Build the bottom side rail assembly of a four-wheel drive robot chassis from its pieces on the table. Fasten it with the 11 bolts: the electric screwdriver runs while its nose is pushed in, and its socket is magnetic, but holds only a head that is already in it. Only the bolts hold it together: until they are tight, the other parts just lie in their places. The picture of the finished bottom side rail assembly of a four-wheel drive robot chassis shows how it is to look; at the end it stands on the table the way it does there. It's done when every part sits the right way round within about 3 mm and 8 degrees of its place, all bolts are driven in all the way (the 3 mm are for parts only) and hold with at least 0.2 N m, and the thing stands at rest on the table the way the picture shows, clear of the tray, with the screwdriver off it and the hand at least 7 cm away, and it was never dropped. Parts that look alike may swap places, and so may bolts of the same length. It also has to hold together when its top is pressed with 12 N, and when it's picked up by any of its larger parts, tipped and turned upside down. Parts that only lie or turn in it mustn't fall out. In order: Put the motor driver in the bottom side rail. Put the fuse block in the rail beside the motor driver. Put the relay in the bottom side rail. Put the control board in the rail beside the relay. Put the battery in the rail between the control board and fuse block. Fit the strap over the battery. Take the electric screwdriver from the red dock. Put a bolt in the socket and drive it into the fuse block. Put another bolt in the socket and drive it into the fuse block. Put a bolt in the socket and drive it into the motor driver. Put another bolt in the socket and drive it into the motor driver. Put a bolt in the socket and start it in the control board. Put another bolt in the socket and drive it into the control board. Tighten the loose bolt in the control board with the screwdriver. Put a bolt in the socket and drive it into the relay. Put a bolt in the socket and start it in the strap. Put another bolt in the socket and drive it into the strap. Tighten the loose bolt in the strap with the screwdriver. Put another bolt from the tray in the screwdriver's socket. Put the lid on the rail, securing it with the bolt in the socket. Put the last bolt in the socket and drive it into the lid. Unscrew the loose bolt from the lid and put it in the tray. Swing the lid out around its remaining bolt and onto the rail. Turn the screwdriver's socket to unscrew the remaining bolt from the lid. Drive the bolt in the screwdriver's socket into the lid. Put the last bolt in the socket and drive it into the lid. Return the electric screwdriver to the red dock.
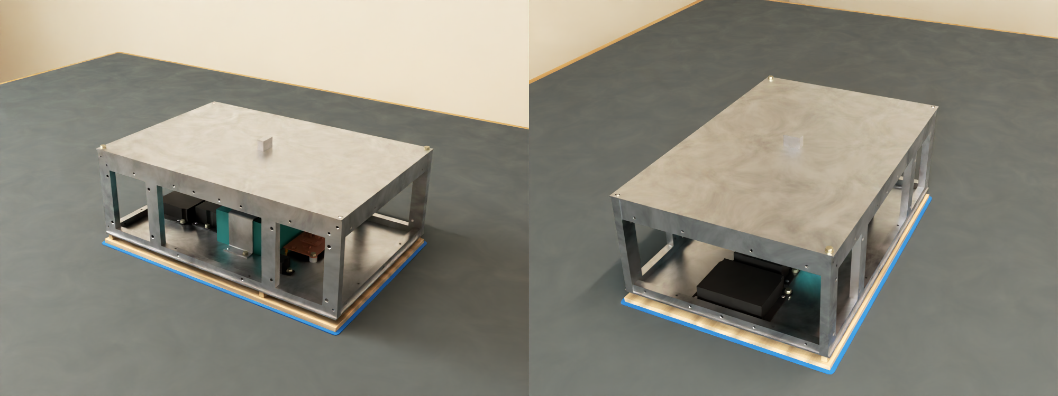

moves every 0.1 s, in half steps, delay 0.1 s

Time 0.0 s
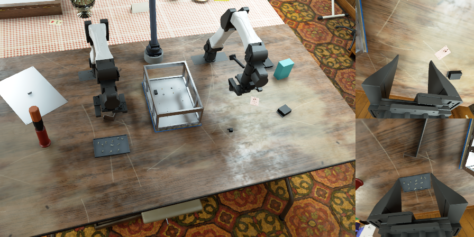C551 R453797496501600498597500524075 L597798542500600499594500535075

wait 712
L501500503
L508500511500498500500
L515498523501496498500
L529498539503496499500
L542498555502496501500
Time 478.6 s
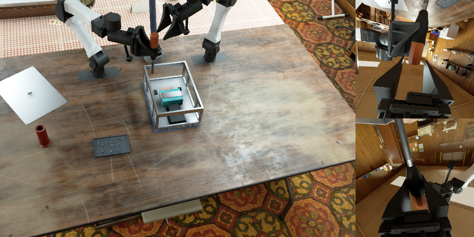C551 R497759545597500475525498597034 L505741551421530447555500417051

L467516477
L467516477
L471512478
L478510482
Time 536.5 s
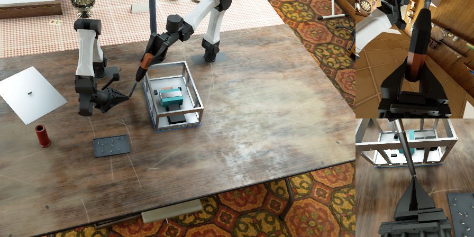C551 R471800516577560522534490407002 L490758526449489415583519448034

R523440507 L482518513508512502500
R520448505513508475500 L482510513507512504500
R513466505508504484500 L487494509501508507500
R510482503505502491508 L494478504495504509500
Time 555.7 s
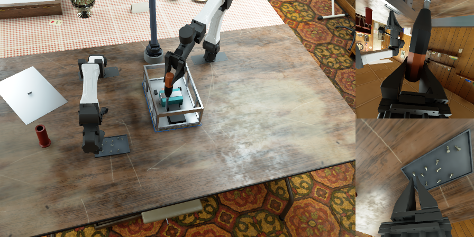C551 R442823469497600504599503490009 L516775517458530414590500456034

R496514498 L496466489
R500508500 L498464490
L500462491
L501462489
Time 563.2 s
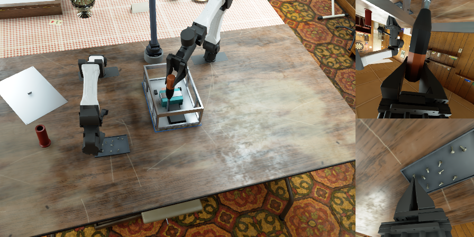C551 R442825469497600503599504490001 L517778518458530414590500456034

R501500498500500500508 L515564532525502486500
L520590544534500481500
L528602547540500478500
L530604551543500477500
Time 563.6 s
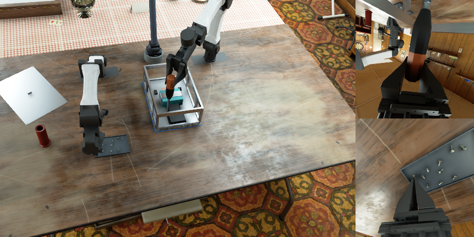C551 R442825468497600503599504490002 L517779518458529414590500456034

L528602552
L528602552
hold
hold
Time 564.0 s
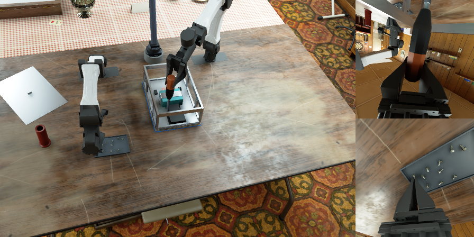C551 R442825468497600503599504490002 L518779518458529414590500456034

hold
L530600551
hold
L528600552544502475500
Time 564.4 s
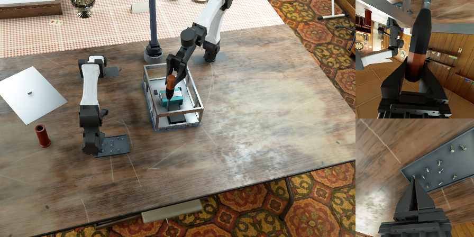C551 R442825468497600503599504490002 L518779518458529414590500456034

hold
hold
hold
L528602552
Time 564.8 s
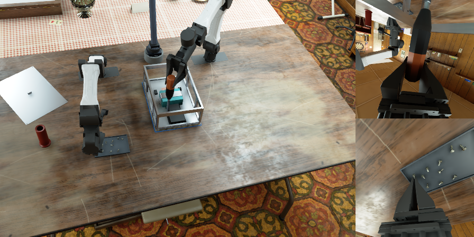C551 R442825468497600503599504490002 L517779518458529414590500456034

hold
hold
hold
hold
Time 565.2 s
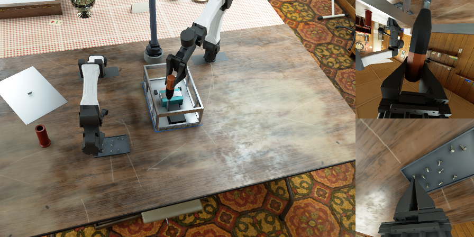C551 R442825468497600503599504490002 L517779518458530414590500456034

hold
L529602553
hold
hold
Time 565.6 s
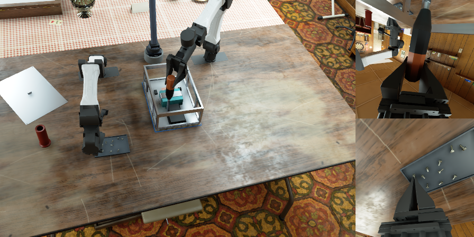C551 R442825468497600503599504490002 L517779518458530414590500456034

L529602553
L529604553
hold
hold
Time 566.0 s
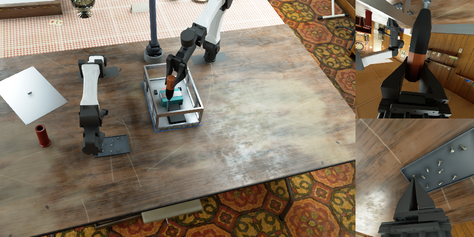C551 R442825468497600503599504490002 L517779518458529414590500456034

hold
hold
hold
hold
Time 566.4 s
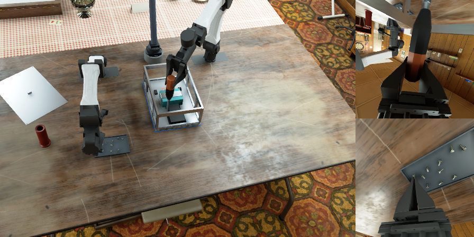C551 R442825468497600503599504490002 L517779518458529414590500456034

hold
hold
hold
hold
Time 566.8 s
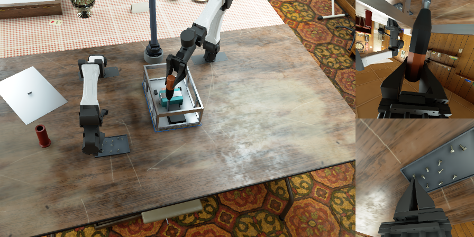C551 R442825468497600503599504490002 L517779518458529414590500456034

L528602552
hold
L529602553
hold
hold
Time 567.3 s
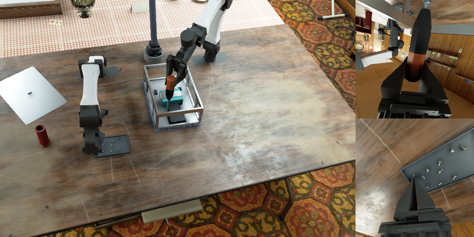C551 R442825468497600503599504490002 L517779518458530414590500456034

hold
hold
hold
hold
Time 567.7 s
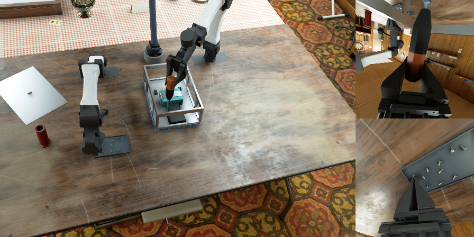C551 R442825468497600503599504490002 L518779518458530414590501456034

hold
hold
hold
hold
hold
hold
hold
hold
hold
hold
hold
hold
hold
L528600552
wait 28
L521580542535502480500
L513550527522502487500
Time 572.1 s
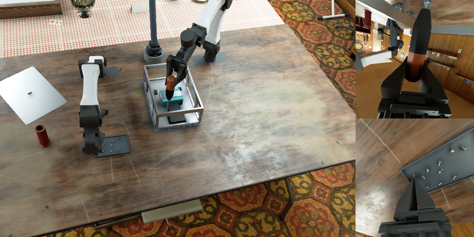C551 R442825468497600503599504490002 L518779518458530414590501456034

L506524514513502493500
L498502504504502497500
L496488498497502501500
L496480494494502504500
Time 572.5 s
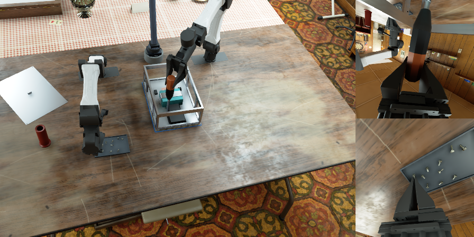C551 R442825468497600503599504490002 L517779518458530414590500456034

L496492500497502501500
L498514508506502496500
L508540520516502490500
L517568533528502485500
L523590543537500480500
L528606555543502477500
L532608556544500475500
L529606557
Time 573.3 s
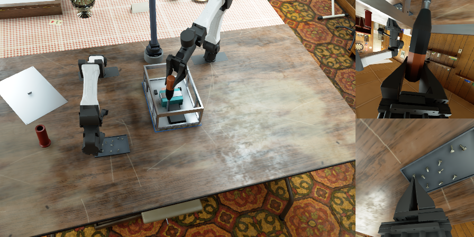C551 R442825468497600503599504490002 L517779518458530414590500456034

hold
L530604556
hold
hold
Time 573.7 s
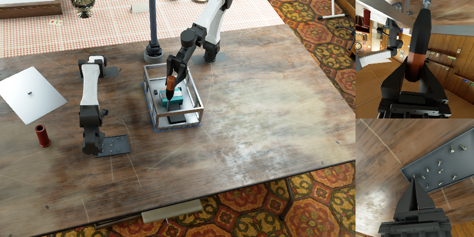C551 R442825468497600503599504490002 L518780518459530414590501457034

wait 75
R499500502
hold
hold
hold
hold
hold
hold
hold
hold
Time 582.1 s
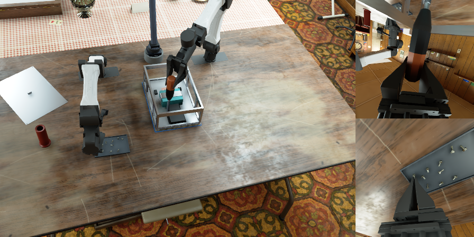C551 R442825469497600503599504490002 L518780518459530414590501457034

hold
hold
hold
hold
